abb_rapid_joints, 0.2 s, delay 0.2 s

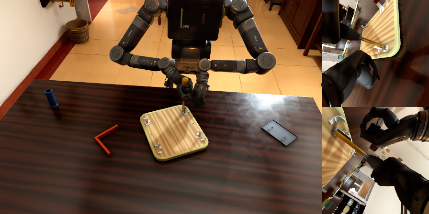R joints 34 37 -63 119 -16 -35 -30, 490 -29 180, 99 0 -11, -1 99 -11, 0, tips 15 57 118, 22 49 123, 5 41 118, -10 39 74, -21 37 70. L joints 53 29 -88 117 11 -85 52, 400 58 45, 17 30 -94, -86 50 0, 0, tips 18 -40 106, 20 -50 107, 7 -44 68, -10 -42 60, -21 -40 54. Torso joints 307. Base. Camera 1369 -37 943, -73 -8 -68, -11 99 -1
T_ROB_R: MoveAbsJ [33.8,36.6,-63.1,118.8,-15.9,-35.1,-29.8], vmax, fine, tool0;
T_ROB_R: g_MoveTo 0.0;
T_ROB_R: Set_thumb [14.6,57.2,117.5];
T_ROB_R: Set_index [22.3,49.3,123.4];
T_ROB_R: Set_middle [4.9,40.8,118.1];
T_ROB_R: Set_ring [-9.9,38.8,73.6];
T_ROB_R: Set_little [-21.2,36.6,70.3];
T_ROB_L: MoveAbsJ [53.2,29.4,-87.6,117.3,11.4,-84.6,51.9], vmax, fine, tool0;
T_ROB_L: g_MoveTo 0.0;
T_ROB_L: Set_thumb [18.0,-40.2,106.1];
T_ROB_L: Set_index [19.6,-50.4,107.1];
T_ROB_L: Set_middle [6.7,-43.9,67.6];
T_ROB_L: Set_ring [-10.0,-41.7,60.0];
T_ROB_L: Set_little [-21.2,-40.3,54.4];
Set_torso [307.1];
Set_base [0.0,0.0,0.0];

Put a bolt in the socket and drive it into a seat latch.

T_ROB_R: MoveAbsJ [32.9,36.1,-62.0,118.7,-14.8,-35.0,-31.4], vmax, fine, tool0;
T_ROB_R: Set_thumb [21.6,65.2,113.5];
T_ROB_R: Set_index [19.5,37.6,117.5];
T_ROB_R: Set_middle [5.0,42.3,119.5];
T_ROB_R: Set_ring [-9.9,40.6,65.7];
T_ROB_R: Set_little [-19.9,38.9,59.9];
T_ROB_L: Set_thumb [18.0,-42.2,105.0];
T_ROB_L: Set_index [20.1,-48.2,105.9];
T_ROB_L: Set_middle [6.7,-44.1,67.1];
T_ROB_L: Set_ring [-10.1,-41.7,59.3];
T_ROB_L: Set_little [-20.9,-40.3,54.4];
Set_base [0.0,0.1,0.0];
